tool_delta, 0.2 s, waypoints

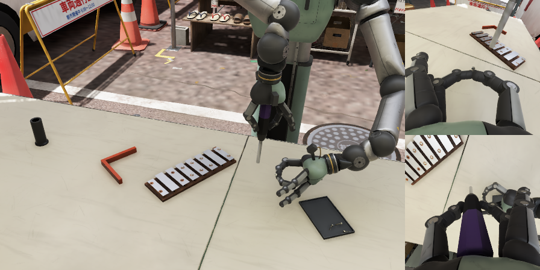R 176 570 902, 0 100 5, 98 -1 22, 22, tips 0 -21 144, 23 87 142, 0 18 145, -23 78 145. L 223 727 868, -95 30 -1, -4 -9 100, 0, tips 0 7 129, 23 -85 142, 0 -5 130, -23 -86 141. Base. Camera 808, 0 56 83, 100 -1 0

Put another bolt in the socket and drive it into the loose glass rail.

R489513504500500500485t500523490i500502498m500466481 L503519522498528507500t500498498i500500500m500504497r500500500 B500500500
